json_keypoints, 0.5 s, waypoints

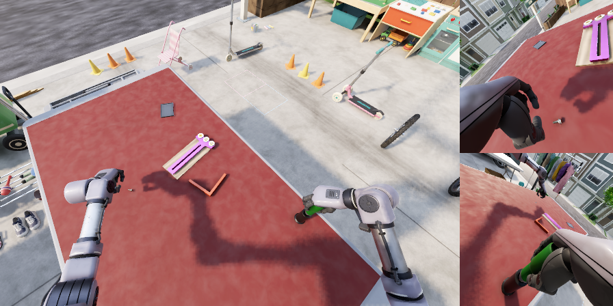R 425 -310 920, -1 4 -100, 37 93 3, 23, tips 14 27 124, 22 65 126, 5 66 126, -12 43 56, -28 40 51. L 563 491 829, 0 0 -100, -99 -12 0, 5, tips 15 -32 108, 22 -61 110, 5 -44 74, -11 -40 66, -27 -38 60. Base. Head 0 58. Camera 229 0 1627, 53 0 -85, 0 -100 0
{"right": {"points": [426.7, -314.6, 1039.8, 417.0, -330.2, 919.3, 433.0, -290.0, 920.6], "thumb": [14.2, 27.3, 124.2], "index": [22.1, 65.4, 125.6], "middle": [5.0, 65.8, 126.3], "ring": [-11.8, 42.9, 55.7], "little": [-27.7, 39.8, 51.0]}, "left": {"points": [562.3, 491.2, 948.5, 550.2, 489.2, 828.5, 575.1, 492.3, 828.5], "thumb": [15.4, -32.1, 108.3], "index": [22.1, -60.8, 109.5], "middle": [5.0, -43.6, 74.3], "ring": [-11.3, -39.9, 66.2], "little": [-27.1, -37.9, 59.7]}, "base": [0.0, 0.0, 0.000], "head": [-0.001, 1.012]}

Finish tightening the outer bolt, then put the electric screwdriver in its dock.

{"right": {"points": [426.5, -314.6, 1029.1, 419.6, -323.6, 908.8, 430.1, -297.1, 909.6], "thumb": [17.4, 54.4, 114.2], "index": [21.1, 49.7, 120.4], "middle": [5.0, 51.6, 120.9], "ring": [-11.7, 43.0, 55.6], "little": [-27.4, 39.5, 50.9]}, "left": {"points": [562.5, 491.0, 948.5, 550.1, 488.9, 828.5, 575.4, 492.0, 828.5], "thumb": [15.5, -32.0, 108.2], "index": [22.0, -60.9, 109.6], "middle": [5.0, -43.6, 74.4], "ring": [-11.3, -39.9, 66.3], "little": [-27.1, -37.9, 59.8]}, "base": [0.1, -0.1, 0.000], "head": [0.001, 1.012]}
